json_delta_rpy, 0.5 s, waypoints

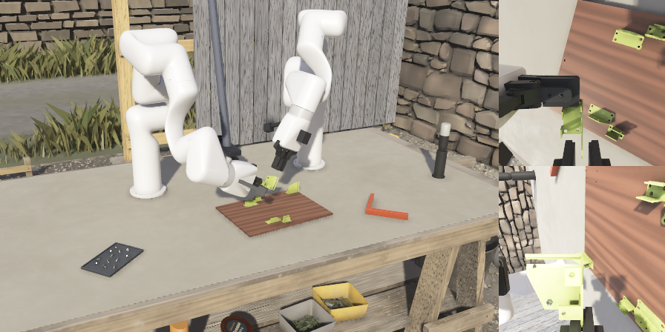R 408 -77 127, -35 84 -42, 4 -44 -90, 1. L 426 -6 188, 4 -44 -90, -36 83 -42, 10. Camera 1772 -748 765, -84 40 -36, 43 91 1

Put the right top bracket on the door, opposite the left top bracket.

{"right": {"position": {"x": 0.0, "y": 0.1, "z": 0.1}, "grip": 0.00}, "left": {"position": {"x": 3.0, "y": -14.5, "z": -31.8}, "rotation": {"roll": 0.1, "pitch": -0.7, "yaw": -0.5}}}
